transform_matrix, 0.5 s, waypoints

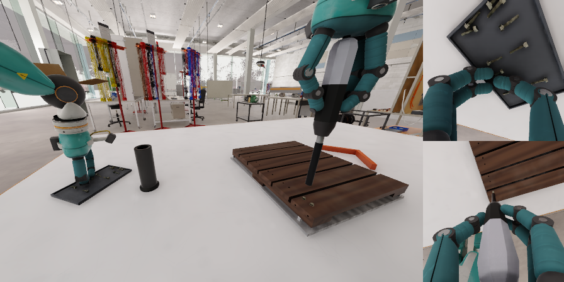R 405 -203 224, -1 -2 -100, 0 -100 2, 18, tips 0 -18 144, 12 18 146, -12 18 146. L 557 318 4, 5 11 -99, -85 -51 -10, 0, tips 0 9 129, 12 -8 131, -12 -8 130. Base. Head -4 20. Camera 195 -7 241, 94 -7 -34, -8 -100 0
right matrix: 1.000 -0.004 -0.008 0.405 -0.004 -1.000 -0.020 -0.203 -0.008 0.020 -1.000 0.224; gripper: 0.018; thumb: 0.000 -0.018 0.144; index: 0.012 0.018 0.146; middle: -0.012 0.018 0.146
left matrix: 0.522 -0.852 0.048 0.557 -0.850 -0.514 0.114 0.318 -0.073 -0.100 -0.992 0.004; gripper: 0.000; thumb: 0.000 0.009 0.129; index: 0.012 -0.008 0.131; middle: -0.012 -0.008 0.130
base: 0.000 0.000 0.000
head: -0.076 0.348

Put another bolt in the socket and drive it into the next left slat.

right matrix: 1.000 -0.004 -0.008 0.405 -0.004 -1.000 -0.020 -0.203 -0.008 0.020 -1.000 0.225; gripper: 0.003; thumb: 0.000 0.010 0.130; index: 0.012 -0.004 0.137; middle: -0.012 -0.005 0.136
left matrix: 0.521 -0.852 0.044 0.556 -0.850 -0.514 0.113 0.318 -0.074 -0.096 -0.993 0.001; thumb: 0.000 -0.003 0.123; index: 0.012 0.003 0.126; middle: -0.012 0.001 0.126
head: -0.074 0.348
